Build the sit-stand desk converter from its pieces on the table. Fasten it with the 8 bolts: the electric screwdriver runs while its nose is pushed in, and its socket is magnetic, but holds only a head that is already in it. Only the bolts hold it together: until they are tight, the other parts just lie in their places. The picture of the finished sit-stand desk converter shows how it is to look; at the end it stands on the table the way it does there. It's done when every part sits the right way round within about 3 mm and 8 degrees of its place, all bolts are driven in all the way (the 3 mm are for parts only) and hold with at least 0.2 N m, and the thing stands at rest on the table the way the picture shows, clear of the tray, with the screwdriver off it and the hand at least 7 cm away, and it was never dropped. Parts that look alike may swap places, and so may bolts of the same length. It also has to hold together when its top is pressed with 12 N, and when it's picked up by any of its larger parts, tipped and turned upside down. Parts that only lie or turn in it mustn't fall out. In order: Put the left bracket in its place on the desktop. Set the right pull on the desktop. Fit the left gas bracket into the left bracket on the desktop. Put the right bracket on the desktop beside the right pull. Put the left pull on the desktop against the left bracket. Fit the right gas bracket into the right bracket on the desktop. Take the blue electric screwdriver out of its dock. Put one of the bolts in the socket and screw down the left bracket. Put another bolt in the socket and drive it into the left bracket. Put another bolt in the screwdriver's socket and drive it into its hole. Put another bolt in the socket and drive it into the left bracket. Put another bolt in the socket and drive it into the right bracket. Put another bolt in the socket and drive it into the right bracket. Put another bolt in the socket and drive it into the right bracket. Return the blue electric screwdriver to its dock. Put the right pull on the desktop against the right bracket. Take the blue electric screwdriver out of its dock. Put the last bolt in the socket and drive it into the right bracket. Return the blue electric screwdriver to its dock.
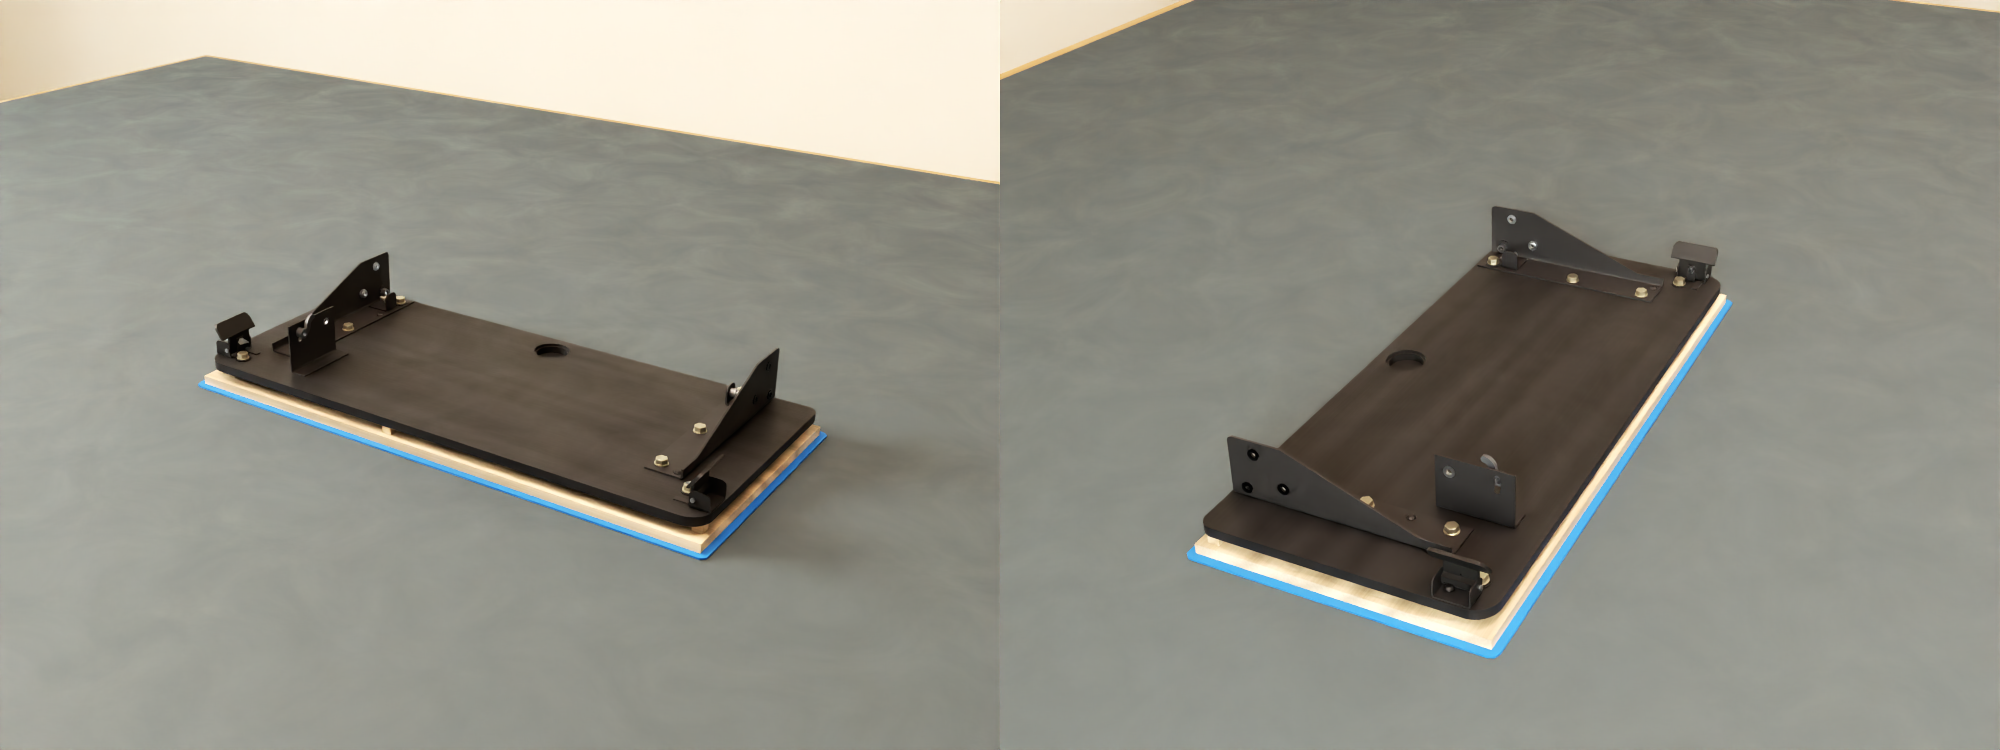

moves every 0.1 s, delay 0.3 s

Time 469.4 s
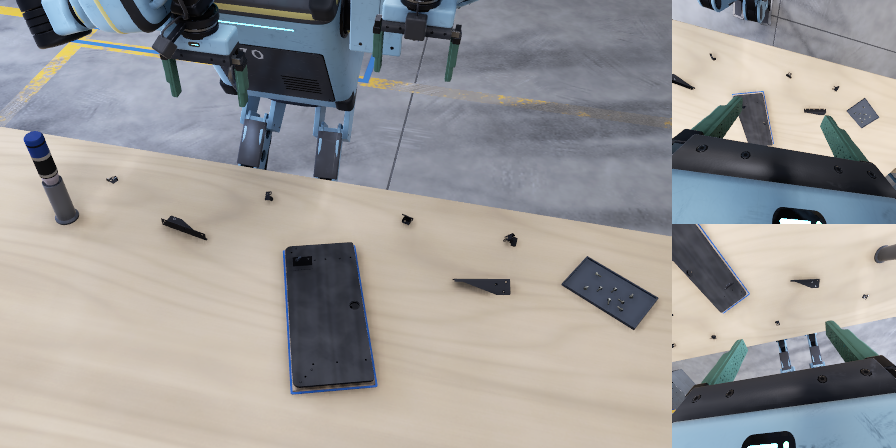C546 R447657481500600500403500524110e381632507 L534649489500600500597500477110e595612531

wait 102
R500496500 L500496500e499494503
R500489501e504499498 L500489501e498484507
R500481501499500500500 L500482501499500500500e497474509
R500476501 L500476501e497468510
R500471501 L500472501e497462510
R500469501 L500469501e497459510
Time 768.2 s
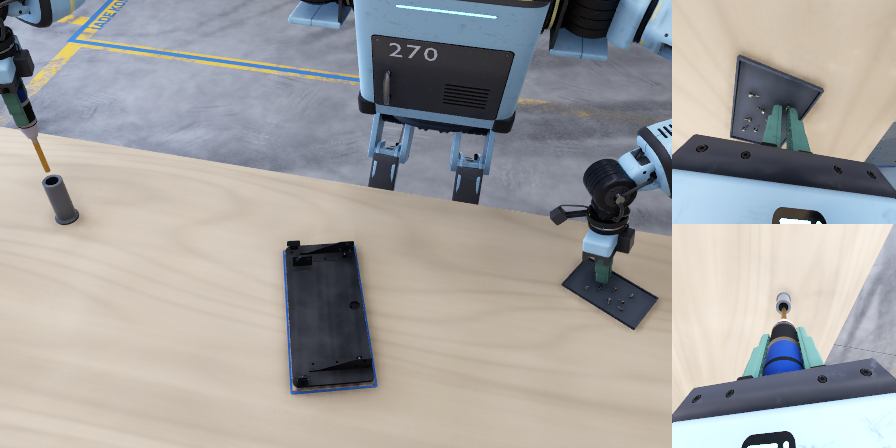C546 R360672488500600500481500598035e409628547 L629734446521597485558500581009e682641469

hold
hold
L501501500500500500504
hold
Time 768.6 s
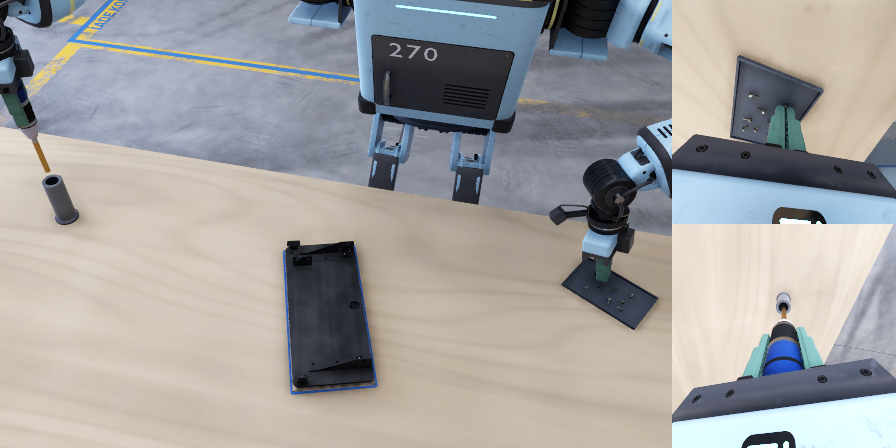C546 R360672488500600500481500598035e409628547 L629734446521597485558500581002e682641468

hold
hold
hold
hold
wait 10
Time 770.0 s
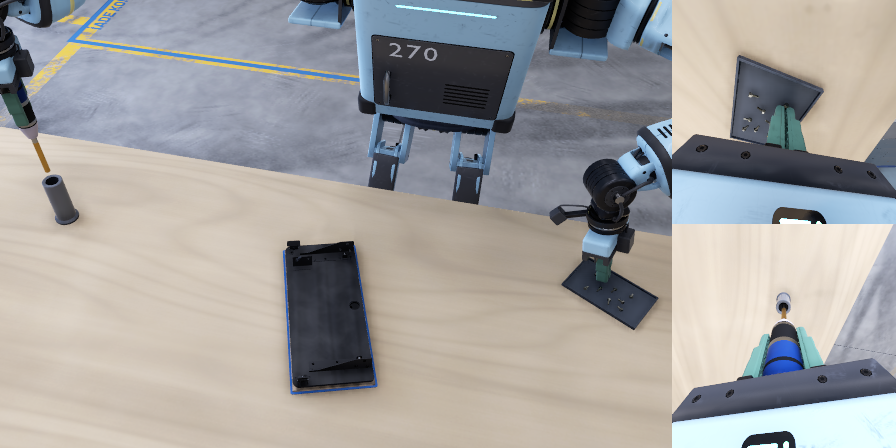C546 R360672488500600500481500598035e409628547 L629734446521597485558500581002e682641469

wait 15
R502499500
R506499498 L501499500
R512500496500501500500 L500496499
R520501493 L499490496500502500500
R528501490500501500500 L498485493500506500500
R537501487500502500500 L497480487501510500500
R543501485500503500500 L495476479501515500500
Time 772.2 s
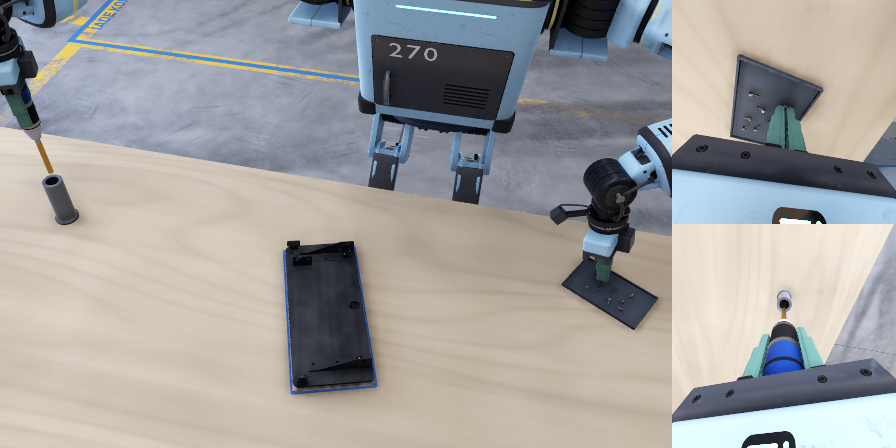C546 R364672487500600500482500598035e409629549 L629733445521597485559500581002e682640469

R545500483500503499500 L492472471500521500500
R546500483500503499500 L490471466500525500500
R547500483500503499500 L489471464500527499500
R547500484500502500500 L487473465499528498500
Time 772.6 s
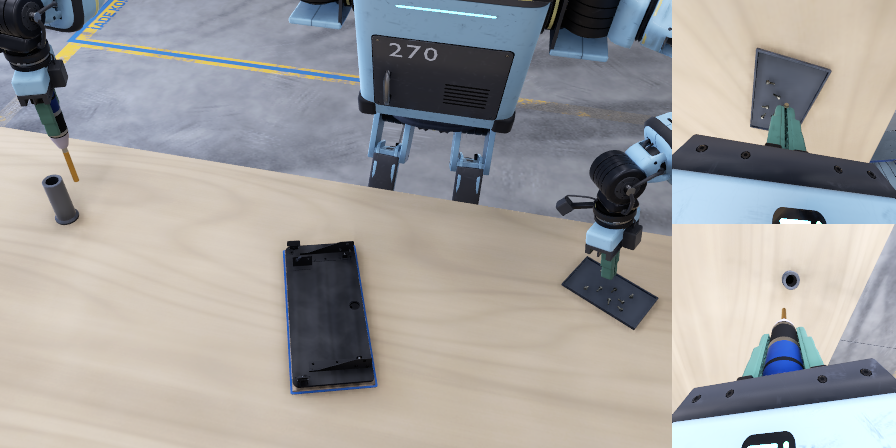C546 R378673482499600500484500599035e409629552 L628725440518597483570499571002e683637470

R546501484500502500500 L486475468499529498500
R545502483500503499500 L486477471498530498500
R545501483500503499500e500496483 L486482475497531497500
R547501483500503500500 L484485477497532497500
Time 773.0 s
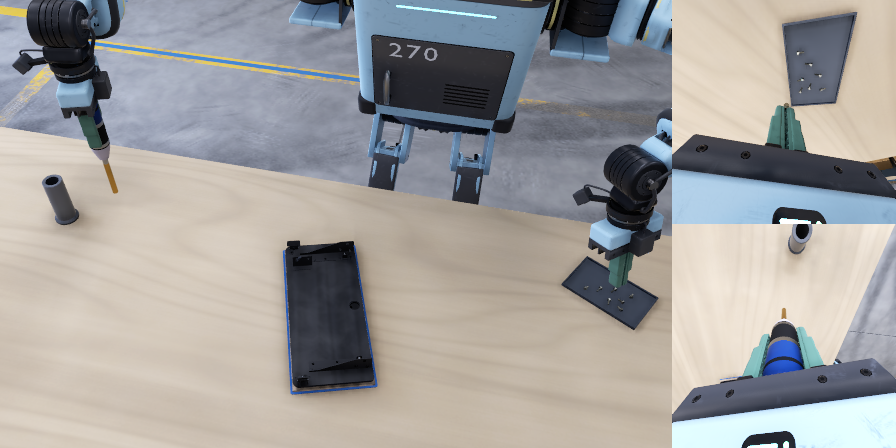C546 R399674474499600500488500599035e409629550 L623712424511597477593498538002e682633468

R547501482 L484487477496532496500
R546502482500502500500 L484488478495532495500
R546500482500503499500 L483488478494532495500e493492491
R547499483500503499500e505495469 L483489479494531495500
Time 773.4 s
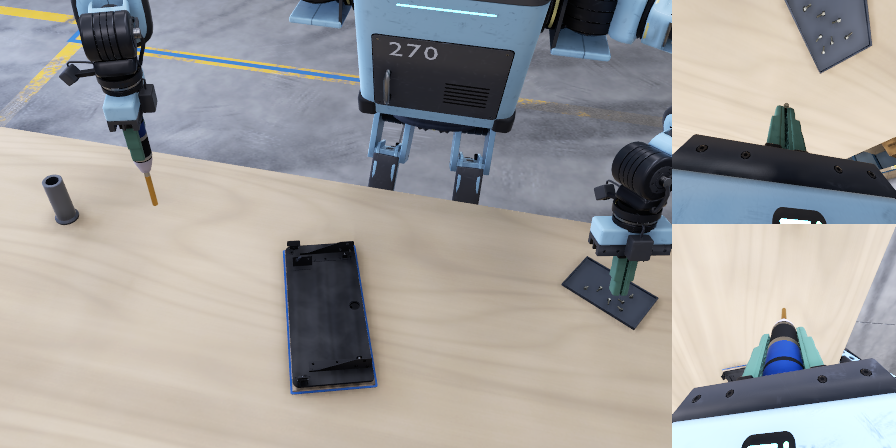C546 R419675467500600500493500600035e409628543 L616703413502595470600495491002e679629465

R547500483500503500500 L483490481493531494500
R546499482499503500500 L482490483492531494500
R546505484500502500500 L482498487492530493500
R546502483500502500500 L481497488491530493500
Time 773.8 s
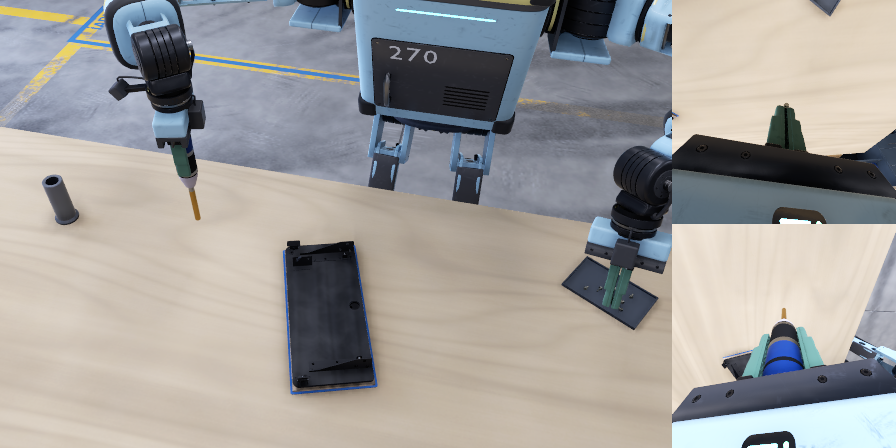C546 R440676459500600501497499600035e410629529 L608699403493593464583485447002e676627461

R547500482500503500500 L481498490490530492500
R547500482499503500500 L481499491489529492500
R546500482499502500500e522496464 L481500494489528492500e492496493
R545500482500502499500 L480500496488528491500
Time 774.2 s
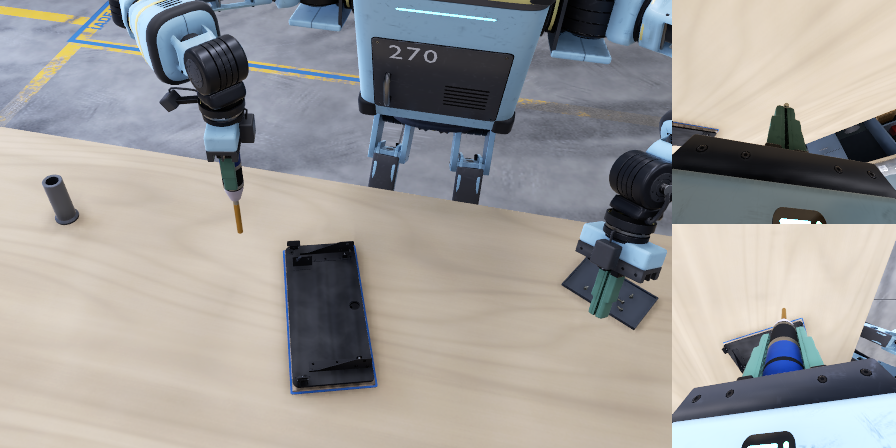C546 R460677451500600501501499600035e416627514 L600696397484589458549470418002e673625457

R545500483500503499500 L480499498487528490500
R546501484500503500500 L480501500487527490500
R546499484499503500500 L479500502487527490500
R545499484499503500500e534496471 L478500504486527490500
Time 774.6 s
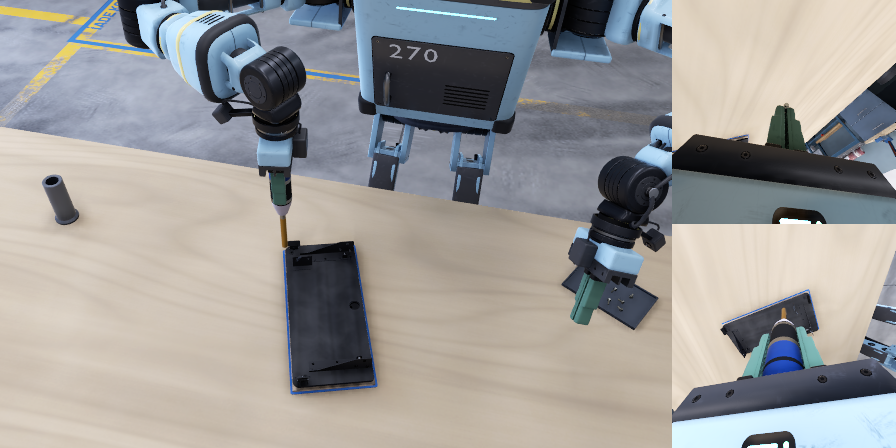C546 R481677443500600500505500600035e426626497 L591696393475584451505451413002e669624454

R546501484500502500500 L478500506485526489500
R547502484500502500500 L477501508484525489500
R546505484500503500500 L477504511484525489500
R544503483 L478502512483525488500
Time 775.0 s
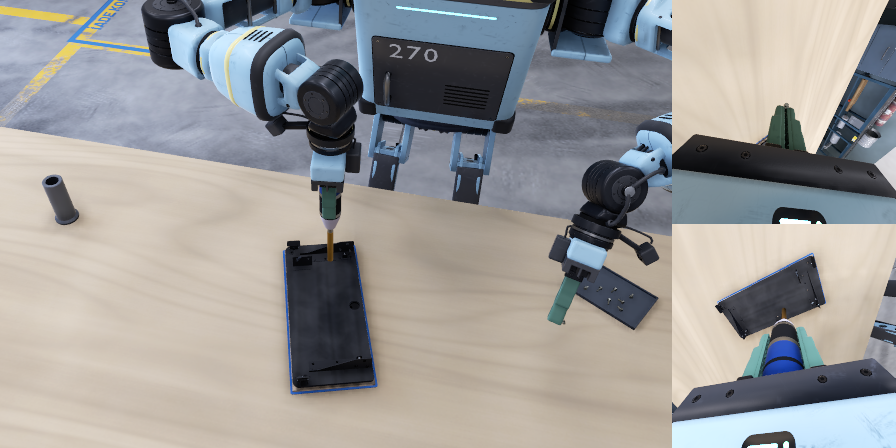C546 R501678436500600500510500600035e440626482 L582696394466578447462437432002e666624452

R543502486499502500500 L478502513482524487500
R541501489499502500500 L476503513482523488500
R535503493500502500500 L476505514482522488500
R528505498 L476508516481521487500e482505489
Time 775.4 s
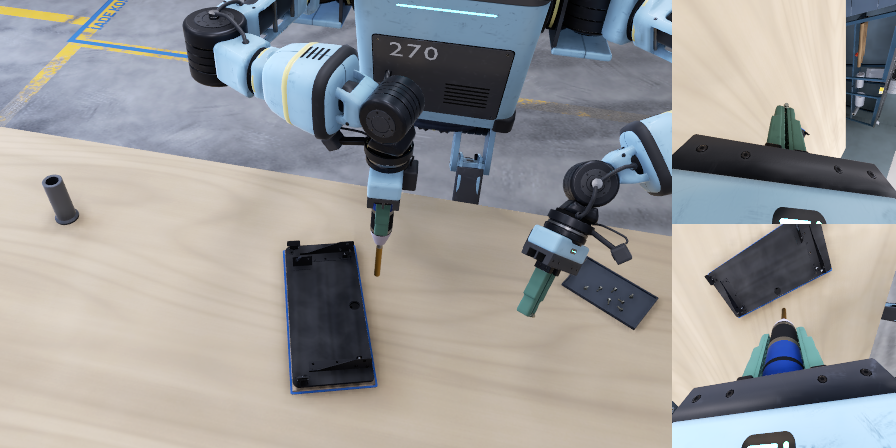C546 R521679428499600501513499599035e458626471 L572697398458571443431434470002e662625449

R520505502500501499500 L477513519481520488500
R512505503 L478518522482519488500e486524492
R507504503e503499499 L478524524482518489500
R504502503 L479528526482516489500e479532492
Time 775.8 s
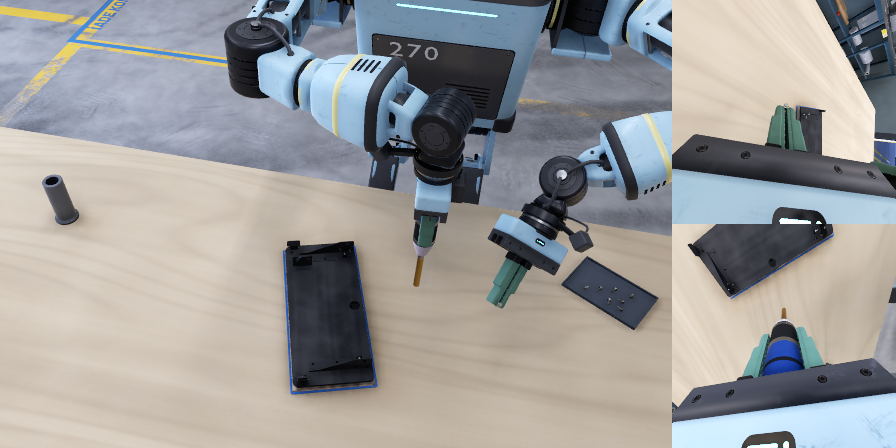C546 R538682425499600501516499599035e474628465 L560700406450561439416450519002e653628443

L479530526482515489500e479536495
L479530525484514490500e479537498
L482525520486511492500e484533501
L487519516489508493500
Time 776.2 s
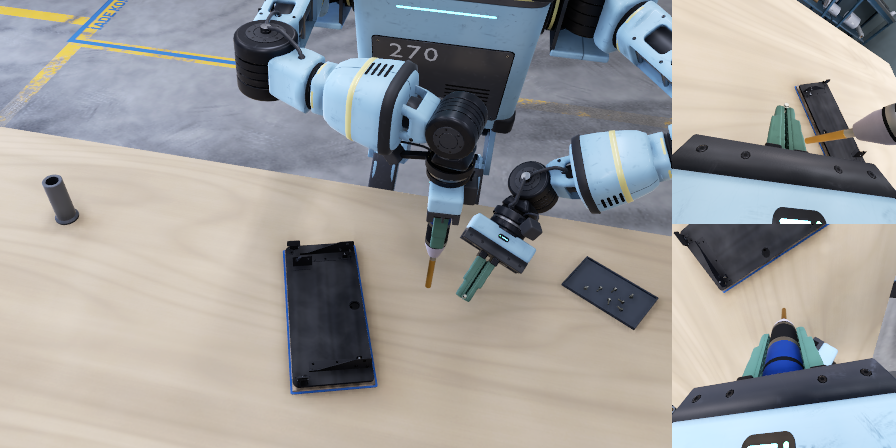C546 R541683426500600501517499599035e475628465 L551711417444554437418475552002e645643440

L492513511493506495500
L495508507496504497500
L498504503
hold
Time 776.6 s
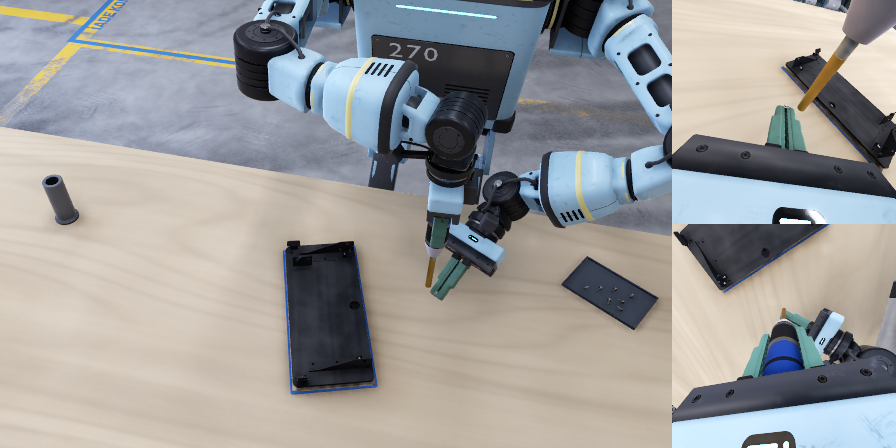C546 R541683426500600501517499599035e475628465 L544720424440549436425495566002e639652440

hold
hold
hold
hold
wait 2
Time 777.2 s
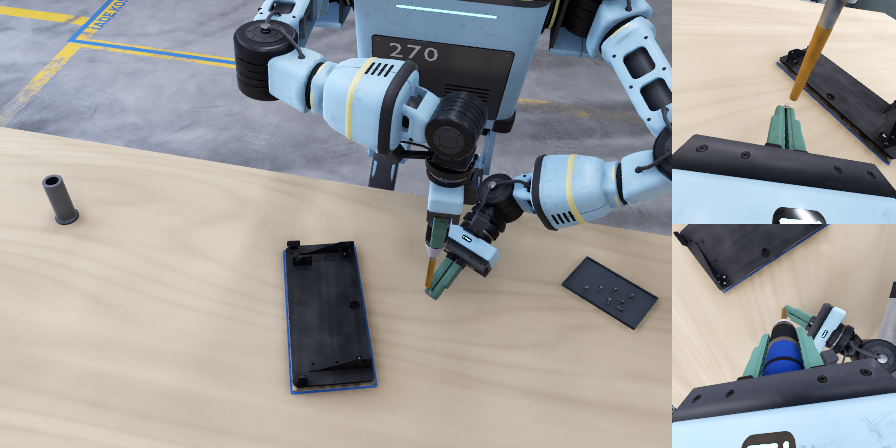C546 R541683426500600501517499599035e474628465 L543723426439548437427499569002e637654440

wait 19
R501500500
R502502500
R503505500
R504506499
R503505499 L500499500
R502504500
R501503501 L500499500499500500500
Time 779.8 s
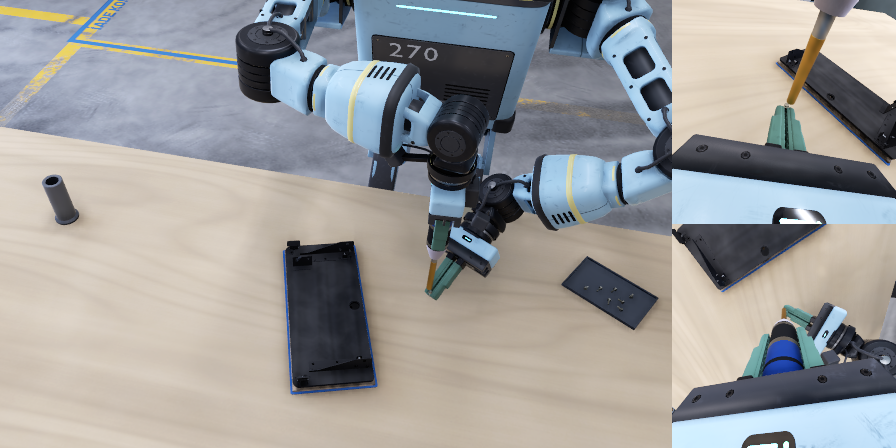C546 R542685426500600501517499599035e475628465 L543723426439548437427499569002e637654440

hold
hold
R500500500500500500500
R500499501
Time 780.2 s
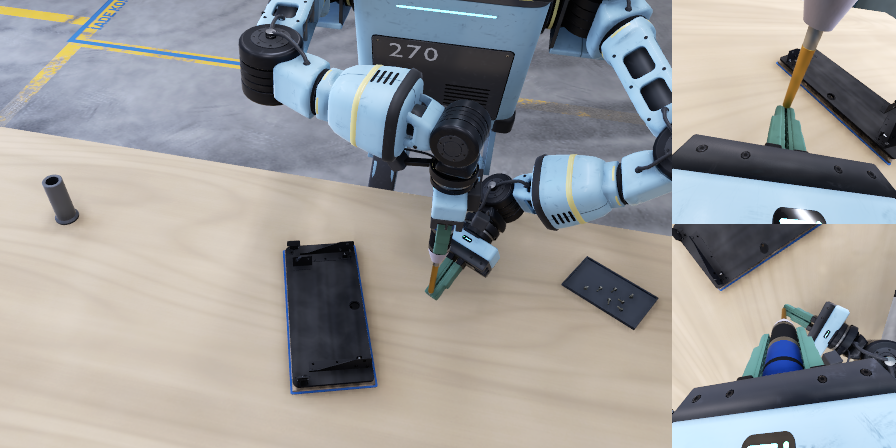C546 R543687426500600500517500599035e476629465 L543723426440548436427500569002e637654440

hold
R499500501
R498500500
R498500499
R499499498
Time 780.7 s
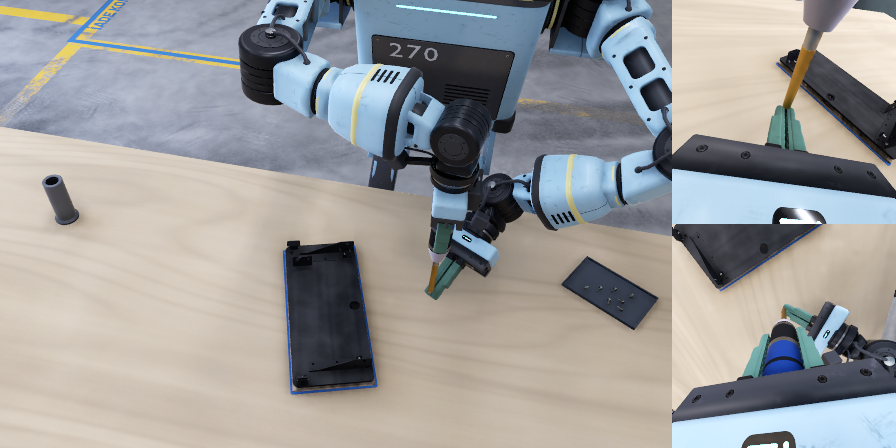C546 R543686426500600500517500599035e476629465 L543722426439548436427500569002e637654440

R501499498
R502499499
R503499501 L500500501
R502499502
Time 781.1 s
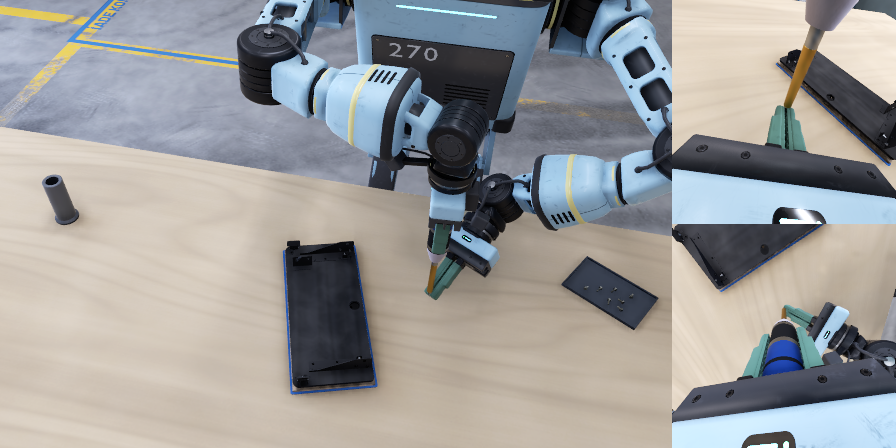C546 R542686426500600501517499599035e476629465 L543722426439548436427500569002e637654440

R501499502
R500499502
R498500501
hold
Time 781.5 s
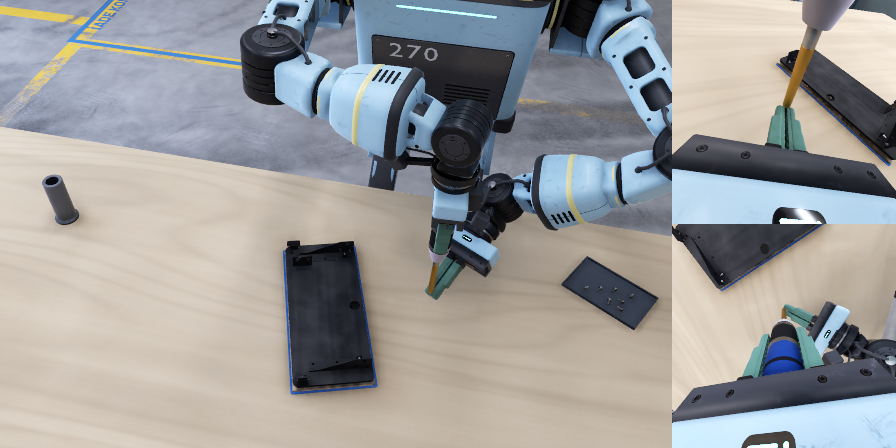C546 R543686426499600500517500599035e477629465 L543722426440548436427500569002e637654440

R498499499500504500500
R499499499500511500500
R500500499500516501500
R502500499500518501500
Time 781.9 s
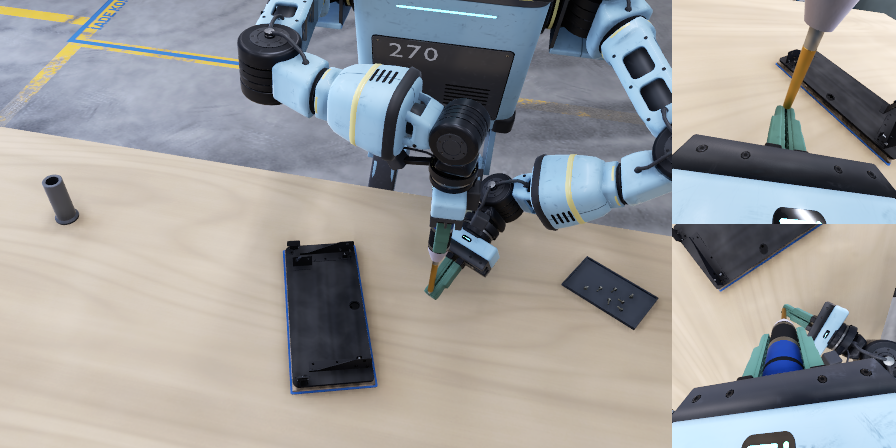C546 R543686426500600500517500599035e476629465 L543722426439548436427500569002e637654440

R502500500499518500500
R501500501499518500500
R499500501500518500500
R499500501500518500500
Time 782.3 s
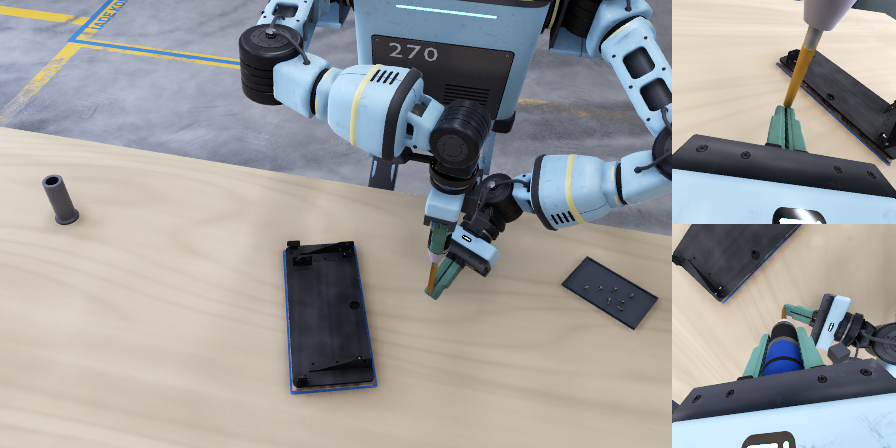C546 R543687426499600501538500593035e477629465 L543722426440548436427500569002e637654440

R500500500500518500500
R500500500500517500500
R500500500500518500500
R500500501500518500500
